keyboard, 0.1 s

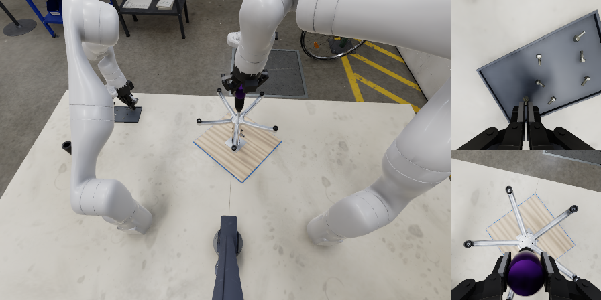R 49 468 498, -8 94 34, 98 2 19, 37. L -454 772 702, 2 100 0, -90 2 44, 2. Camera 1570, 0 86 51, 100 0 0

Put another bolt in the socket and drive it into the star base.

R> a4 r9 w1 x10 L> d5 r5 s3 e6 l2 x2
